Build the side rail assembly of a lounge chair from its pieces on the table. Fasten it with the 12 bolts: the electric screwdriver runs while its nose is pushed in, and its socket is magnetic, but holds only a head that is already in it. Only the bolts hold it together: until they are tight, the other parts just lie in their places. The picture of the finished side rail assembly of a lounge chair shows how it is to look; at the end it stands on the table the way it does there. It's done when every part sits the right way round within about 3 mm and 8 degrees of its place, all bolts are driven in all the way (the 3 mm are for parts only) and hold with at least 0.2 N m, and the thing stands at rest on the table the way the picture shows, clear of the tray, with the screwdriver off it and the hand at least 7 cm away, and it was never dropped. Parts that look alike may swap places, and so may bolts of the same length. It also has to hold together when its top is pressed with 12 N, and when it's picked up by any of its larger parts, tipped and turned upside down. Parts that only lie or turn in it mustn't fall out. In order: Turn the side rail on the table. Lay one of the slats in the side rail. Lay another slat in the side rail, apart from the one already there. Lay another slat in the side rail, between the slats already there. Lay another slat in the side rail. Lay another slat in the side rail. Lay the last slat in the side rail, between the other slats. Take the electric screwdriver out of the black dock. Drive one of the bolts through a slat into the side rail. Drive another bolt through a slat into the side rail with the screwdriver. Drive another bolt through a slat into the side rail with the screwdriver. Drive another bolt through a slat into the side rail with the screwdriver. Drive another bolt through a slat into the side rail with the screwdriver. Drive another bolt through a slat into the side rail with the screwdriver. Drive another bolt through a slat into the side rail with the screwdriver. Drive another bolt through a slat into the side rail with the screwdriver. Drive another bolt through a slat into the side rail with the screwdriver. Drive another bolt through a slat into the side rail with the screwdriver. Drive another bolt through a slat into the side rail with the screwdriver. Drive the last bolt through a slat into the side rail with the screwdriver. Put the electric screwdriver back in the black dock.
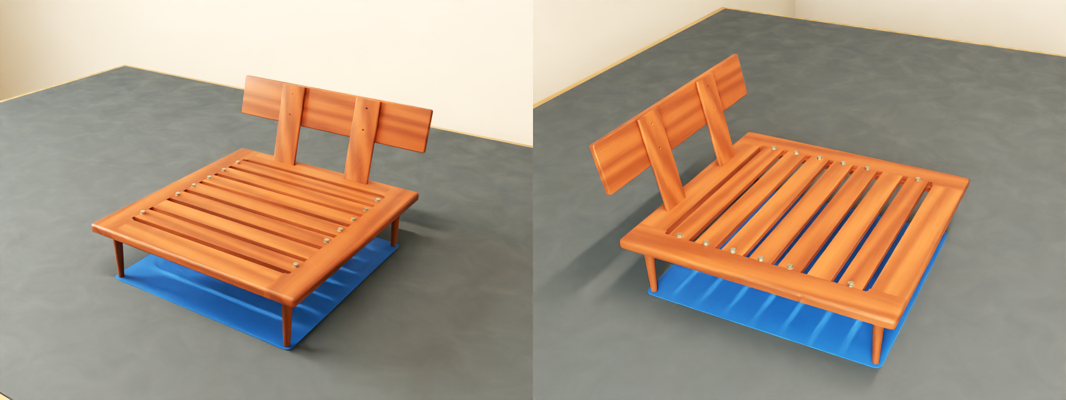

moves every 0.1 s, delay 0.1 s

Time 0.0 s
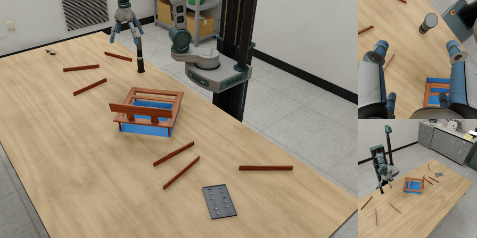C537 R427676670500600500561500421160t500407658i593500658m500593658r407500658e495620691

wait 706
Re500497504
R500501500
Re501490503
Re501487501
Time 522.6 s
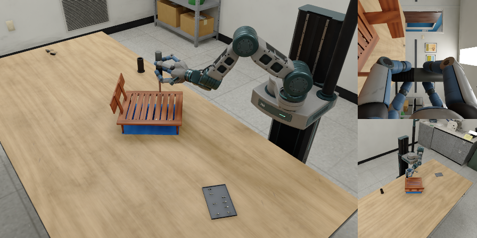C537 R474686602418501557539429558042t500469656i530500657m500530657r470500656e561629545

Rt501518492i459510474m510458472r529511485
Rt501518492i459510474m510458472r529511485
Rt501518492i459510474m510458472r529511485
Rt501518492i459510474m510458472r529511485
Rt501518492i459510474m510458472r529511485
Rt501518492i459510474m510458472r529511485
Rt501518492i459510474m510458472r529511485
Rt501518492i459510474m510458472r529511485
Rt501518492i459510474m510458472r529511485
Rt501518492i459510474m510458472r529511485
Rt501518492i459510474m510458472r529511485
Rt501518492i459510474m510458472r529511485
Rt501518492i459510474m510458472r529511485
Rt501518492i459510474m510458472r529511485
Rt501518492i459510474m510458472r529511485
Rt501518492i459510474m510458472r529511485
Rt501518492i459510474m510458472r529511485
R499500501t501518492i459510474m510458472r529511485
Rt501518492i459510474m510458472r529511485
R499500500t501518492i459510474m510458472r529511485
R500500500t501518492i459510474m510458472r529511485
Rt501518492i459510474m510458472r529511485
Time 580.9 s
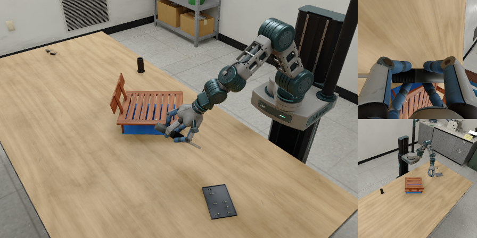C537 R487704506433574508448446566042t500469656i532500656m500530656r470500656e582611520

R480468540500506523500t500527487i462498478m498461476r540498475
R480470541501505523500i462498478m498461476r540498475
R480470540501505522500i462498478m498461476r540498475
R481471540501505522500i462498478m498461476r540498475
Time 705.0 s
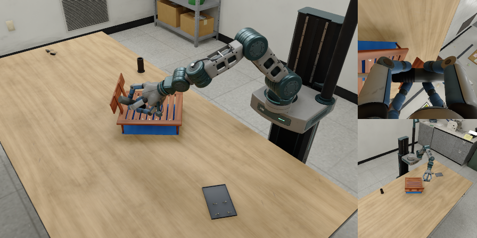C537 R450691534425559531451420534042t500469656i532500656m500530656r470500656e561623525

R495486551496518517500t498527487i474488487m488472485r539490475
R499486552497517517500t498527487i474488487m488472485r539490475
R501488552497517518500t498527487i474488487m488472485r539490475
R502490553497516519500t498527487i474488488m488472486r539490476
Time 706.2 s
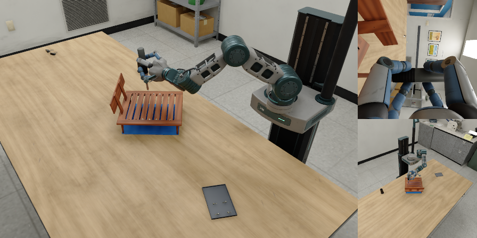C537 R457680600433502574550427547042t500469656i532500656m500530656r470500656e548639537

R503514506t498527487i474488487m488472485r539490475
R502511502500501501500t498527487i474488487m488472485r539490475
R501506500t498527487i474488488m488472486r539490476
Rt498527487i474488488m488472486r539490476
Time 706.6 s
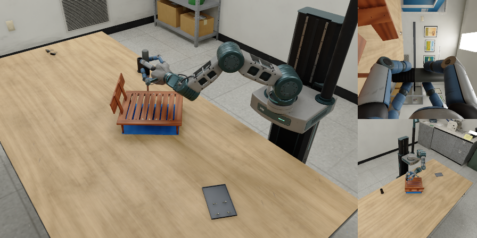C537 R458685602434499575554429546042t500469656i532500656m500530656r470500656e546643537

Rt498527487i474488488m488472486r539490476
Rt498527487i474488487m488472485r539490475
Rt498527487i474488487m488472485r539490475
Rt498527487i474488488m488472486r539490476
Rt498527487i474488488m488473486r539490476
Rt498527487i474488488m488472486r539490476
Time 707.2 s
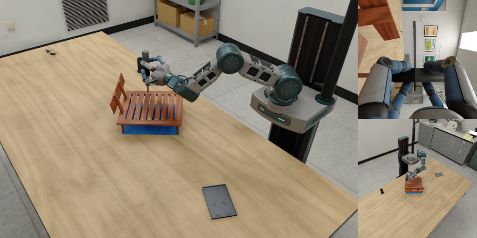C537 R458686602434499576554429546042t500469656i532500656m500530656r470500656e546643537

Rt498527487i474488487m488472485r539490475
Rt498527487i474488487m488472485r539490475
Rt498527487i474488488m488473486r539490476
Rt498527487i474488488m488473486r539490476
Rt498527487i474488488m488472486r539490476
Rt498527487i474488488m488472486r539490476
Rt498527487i474488487m488472485r539490475
Rt498527487i474488487m488473485r539490475
Rt498527487i474488488m488473486r539490476
Rt498527487i474488488m488473486r539490476
Rt498527487i474488488m488473486r539490476
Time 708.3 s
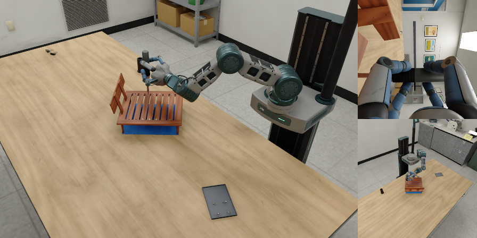C537 R458686602434499576554429546042t500469656i532500656m500530655r470500656e546643537

Rt498527487i474488487m488473486r539490475
Rt498527487i474488487m488473486r539490475
Rt498527487i474488488m488473486r539490476
Rt498527487i474488488m488473486r539490476
Rt498527487i474488488m488473486r539490476
Rt498527487i474488487m488473486r539490475
Rt498527487i474488487m488473486r539490475
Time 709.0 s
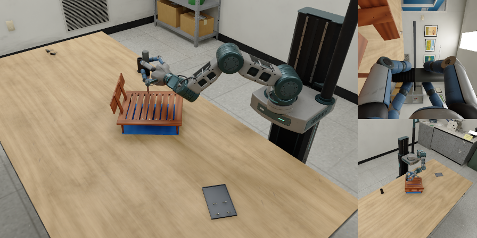C537 R458686602434499576554429546042t500469656i532500656m500530655r470500656e546643537

Rt498527487i474488487m488473486r539490475
R499500500t498527487i474488488m488473486r539490476
Rt498527487i474488488m488473486r539490476
R499500500t498527487i474488487m488473486r539490475
R500500500t498527487i474488487m488473486r539490475
Rt498527487i474488487m488473486r539490475
R500501499t498527487i474488488m488473486r539490476
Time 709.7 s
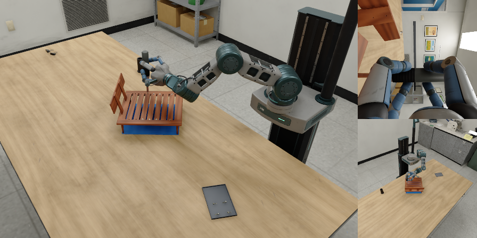C537 R458686602434499576554429546042t500469656i532500656m500530655r470500656e545644537

Rt498527487i474488488m488473486r539490476
Rt498527487i474488487m488473486r539490475
R500500500t498527487i474488487m488473486r539490475
R500501501t498527487i474488487m488473486r539490475
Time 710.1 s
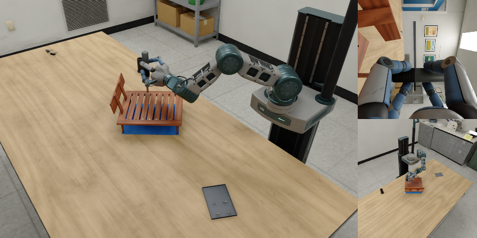C537 R458687602434499576554429546042t500469656i532500656m500530655r470500656e545644537

R499501501t498527487i474488487m488473486r539490475
R499501500t498527487i474488487m488473486r539490475
R499501500t498527487i474488487m488473486r539490475
R499500501t498527487i474488487m488473486r539490475
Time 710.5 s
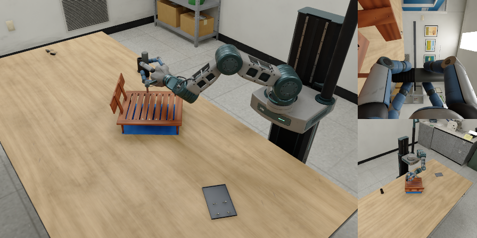C537 R457688602434499576554429546042t500469656i532500656m500530655r470500656e545645537

R498499501t498527487i474488487m488473486r539490475
Rt498527487i474488487m488473486r539490475
Rt498527487i474488487m488473486r539490475
R501500500t498527487i474488487m488473486r539490475
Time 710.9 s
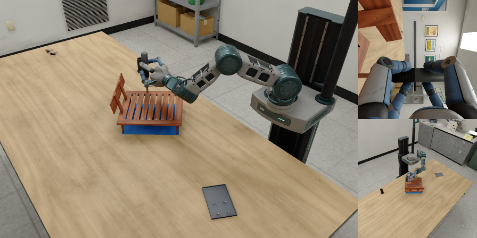C537 R457688602435500576554429546042t500469656i532500656m500530655r470500656e544645537

R502500500t498527487i474488487m488473486r539490475
R501500500t498527487i474488487m488473486r539490475
R499500499t498527487i474488487m488473486r539490475
R500500499t498527487i474488487m488473486r539490475
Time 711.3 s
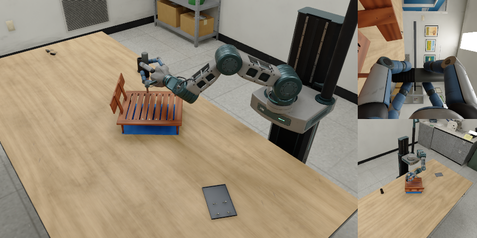C537 R457688602434499575554429546042t500469656i532500656m500530655r470500656e545645537

R502499498t498527487i474488487m488473486r539490475
R502499500t498527487i474488487m488473486r539490475
R500499502t498527487i474488487m488473486r539490475
R499500502t498527487i474488487m488473486r539490475
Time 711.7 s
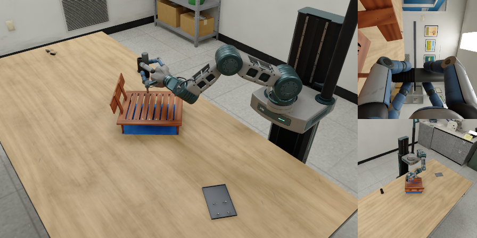C537 R458688602434499575554429546042t500469656i532500656m500530655r470500656e545645537

R499500499t498527487i474488487m488473486r539490475
R501500498t498527487i474488487m488473486r539490475
R502500500t498527487i474488487m488473486r539490475
Rt498527487i474488487m488473486r539490475
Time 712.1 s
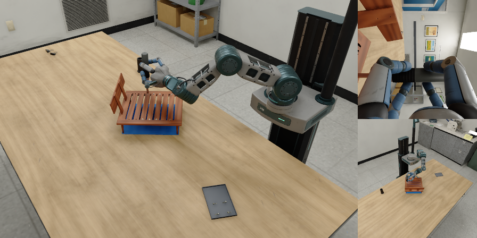C537 R458688602434499576554429546042t500469656i532500656m500530655r470500656e545645537

R500500500t498527487i474488487m488473486r539490475
R498501499t498527487i474488487m488473486r539490475
Rt498527487i474488487m488473486r539490475
Rt498527487i474488487m488473486r539490475
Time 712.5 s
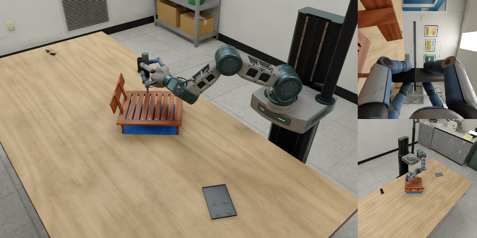C537 R458688602434499576554429546042t500469656i532500656m500530655r470500656e544645537

Rt498527487i474488487m488473486r539490475
R500500500t498527487i474488487m488473486r539490475
Rt498527487i474488487m488473486r539490475
Rt498527487i474488487m488473486r539490475
Rt498527487i474488487m488473486r539490475
Rt498527487i474488487m488473486r539490475
Rt498527487i474488487m488473486r539490475
Rt498527487i474488487m488473486r539490475
Rt498527487i474488487m488473486r539490475
Rt498527487i474488487m488473486r539490475
Rt498527487i474488487m488473486r539490475
Rt498527487i474488487m488473486r539490475
Rt498527487i474488487m488473486r539490475
Rt498527487i474488487m488473486r539490475
Rt498527487i474488487m488473486r539490475
Rt498527487i474488487m488473486r539490475
Rt498527487i474488487m488473486r539490475
Rt498527487i474488487m488473486r539490475
Rt498527487i474488487m488473486r539490475
Rt498527487i474488487m488473486r539490475
Rt498527487i474488487m488473486r539490475
Rt498527487i474488487m488473486r539490475
Rt498527487i474488487m488473486r539490475
Rt498527487i474488487m488473486r539490475
Rt498527487i474488487m488473486r539490475
Rt498527487i474488487m488473486r539490475
Rt498527487i474488487m488473486r539490475
Rt498527487i474488487m488473486r539490475
Rt498527487i474488487m488473486r539490475
Rt498527487i474488487m488473486r539490475
Rt498527487i474488487m488473486r539490475
Rt498527487i474488487m488473486r539490475
Rt498527487i474488487m488473486r539490475
Rt498527487i474488487m488473486r539490475
R499498501t498527487i474488487m488473486r539490475
Rt498527487i474488487m488473486r539490475
Rt498527487i474488487m488473486r539490475
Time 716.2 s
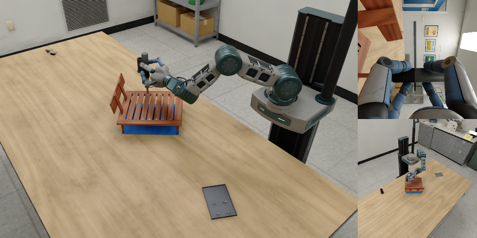C537 R457688602434499576554429546042t500469656i532500656m500530655r470500656e544645537

Rt498527487i474488487m488473486r539490475
Rt498527487i474488487m488473486r539490475
Rt498527487i474488487m488473486r539490475
Rt498527487i474488487m488473486r539490475
Rt498527487i474488487m488473486r539490475
Rt498527487i474488487m488473486r539490475
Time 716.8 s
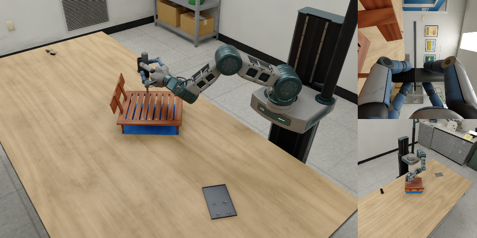C537 R457688602434499576554429546042t500469656i532500656m500530655r470500656e545645537

R499499499t498527487i474488487m488473486r539490475
R499498499t498527487i474488487m488473486r539490475
R498498499t498527487i474488487m488473486r539490475
Rt498527487i474488487m488473486r539490475
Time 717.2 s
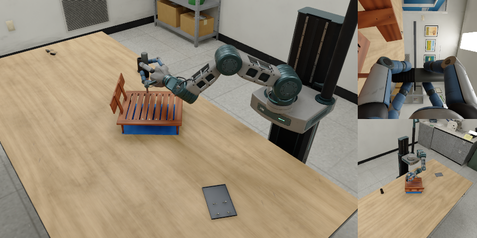C537 R457688602435499576554429546042t500469656i532500656m500530655r470500656e544645537

Rt498527487i473488487m488473486r539490475
R499499500t498527487i474488487m488473486r539490475
R501499501t498527487i474488487m488473486r539490475
R503500501t498527487i474488487m488473486r539490475
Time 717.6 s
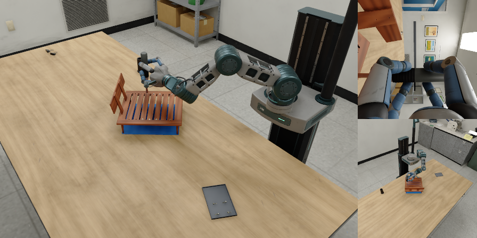C537 R457688602434499576554429546042t500469656i532500656m500530655r470500656e544645537

R504501499500500501500t498527487i474488487m488473486r539490475
Rt498527487i474488487m488473486r539490475
R501501500t498527487i474488487m488473486r539490475
R501500502t498527487i474488487m488473486r539490475
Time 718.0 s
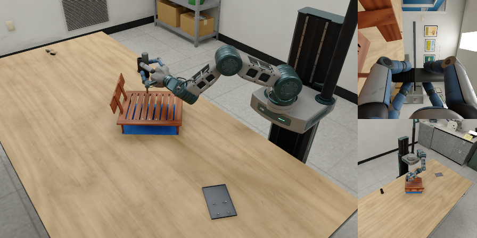C537 R458688602434499575554430546042t500469656i532500656m500530655r470500656e545646537

R499500501t498527487i474488487m488473486r539490475
R498500499t498527487i474488487m488473486r539490475
R499500499t498527487i474488487m488473486r539490475
R503500500t498527487i474488487m488473486r539490475
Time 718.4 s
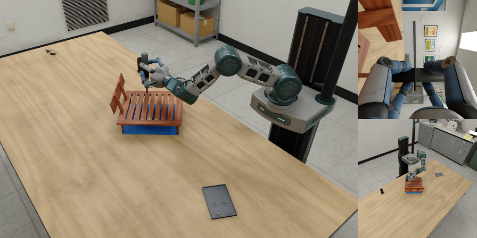C537 R457688602434499576554429546042t500469656i532500656m500530655r470500656e544646537

R502500501t498527487i474488487m488473486r539490475
R499500502t498527487i474488487m488473486r539490475
R498500501t498527487i474488487m488473486r539490475
R500500499t498527487i474488487m488473486r539490475
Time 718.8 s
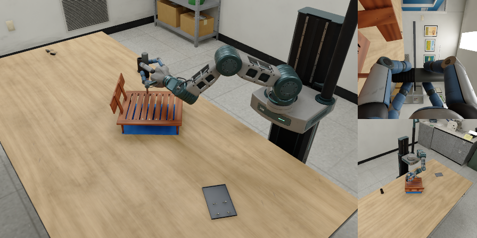C537 R457688602435499576554430546042t500469656i532500656m500530655r470500656e544646537

Rt498527487i474488487m488473486r539490475
Rt498527487i474488487m488473486r539490475
Rt498527487i474488487m488473486r539490475
R500500500500500500500t498527487i474488487m488473486r539490475
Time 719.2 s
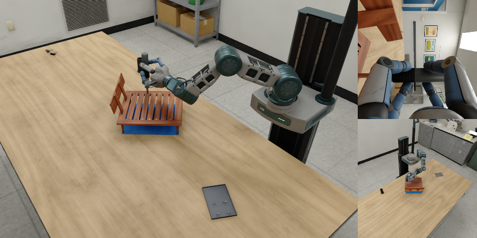C537 R457688602435499576554429546042t500469656i532500656m500530655r470500656e544646537

Rt498527487i474488487m488473486r539490475
Rt498527487i474488487m488473486r539490475
Rt498527487i474488487m488473486r539490475
Rt498527487i474488487m488473486r539490475
Rt498527487i474488487m488473486r539490475
Rt498527487i474488487m488473486r539490475
Rt498527487i474488487m488473486r539490475
Rt498527487i474488487m488473486r539490475
Rt498527487i474488487m488473486r539490475
Rt498527487i474488487m488473486r539490475
Rt498527487i474488487m488473486r539490475
Rt498527487i474488487m488473486r539490475
Rt498527487i474488487m488473486r539490475
Rt498527487i474488487m488473486r539490475
Rt498527487i474488487m488473486r539490475
Rt498527486i474488487m488473486r539490475
Rt498527486i474488487m488473486r539490475
Rt498527487i474488487m488473486r539490475
Rt498527487i474488487m488473486r539490475
Rt498527487i474488487m488473486r539490475
Rt498527487i474488487m488473486r539490475
Rt498527487i474488487m488473486r539490475
Rt498527486i474488487m488473486r539490475
Rt498527486i474488487m488473486r539490475
R500502500t498527487i474488487m488473486r539490475
R500503500t498527487i474488487m488473486r539490475
Rt498527487i474488487m488473486r539490475
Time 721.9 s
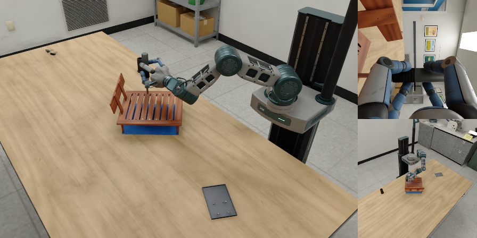C537 R457688602435499576554429546042t500469656i532500656m500530655r470500656e544646537

R500503500t498527487i474488487m488473486r539490475
R500504500t498527487i473488487m488473486r539490475
Rt498527487i474488487m488473486r539490475
Rt498527487i474488487m488473486r539490475
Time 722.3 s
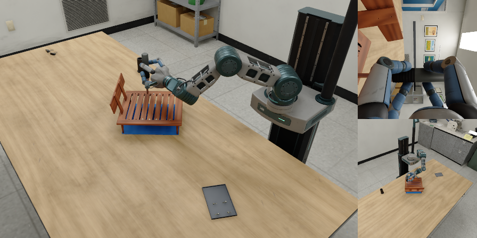C537 R458689602435498576554429546042t500469656i532500656m500530655r470500656e544646537

R500504500t498527487i473488487m488473486r539490475
Rt498527487i473488487m488473486r539490475
Rt498527487i473488487m488473486r539490475
Rt498527487i474488487m488473486r539490475
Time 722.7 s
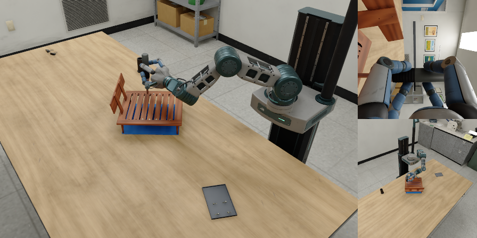C537 R458689602434498576554429546042t500469656i532500656m500530655r470500656e544647537

Rt498527487i474488487m488473486r539490475
R499504500t498527487i473488487m488473486r539490475
Rt498527487i473488487m488473486r539490475
Rt498527487i473488487m488473486r539490475
